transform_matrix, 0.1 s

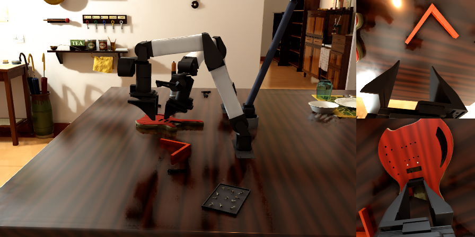R 370 32 816, 27 -7 -96, -37 -93 -3, 38. L 400 297 889, 3 2 -100, 1 100 2, 75. Camera 263 1599 1262, 4 -96 -28, -100 -4 1
right matrix: 0.890 -0.366 0.270 0.370 -0.360 -0.930 -0.074 0.032 0.278 -0.032 -0.960 0.816; gripper: 0.038
left matrix: -1.000 0.011 0.028 0.400 0.011 1.000 0.019 0.297 -0.027 0.020 -0.999 0.889; gripper: 0.075

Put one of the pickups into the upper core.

right matrix: 0.893 -0.372 0.254 0.374 -0.366 -0.928 -0.072 0.031 0.263 -0.029 -0.964 0.814; gripper: 0.034
left matrix: -1.000 0.011 0.027 0.400 0.012 1.000 0.019 0.297 -0.027 0.020 -0.999 0.889
